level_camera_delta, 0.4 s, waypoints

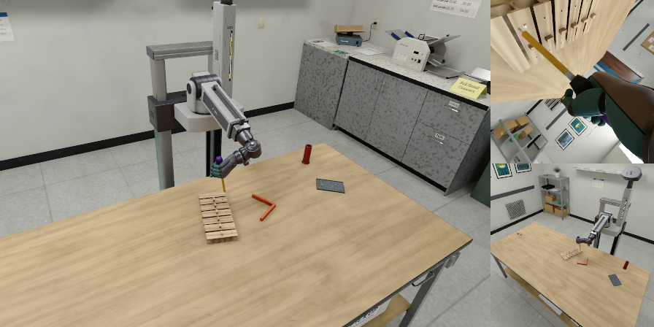R -114 868 1253, -95 21 23, -15 35 -93, 0, tips 36 64 102, 19 31 74, 5 29 74, -8 26 68, -20 28 68. Base. Camera 1815, 4 55 84, 100 -6 0

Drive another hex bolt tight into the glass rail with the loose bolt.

R434498492486524518500t498501499i501499496m500500500r500501495l502501486
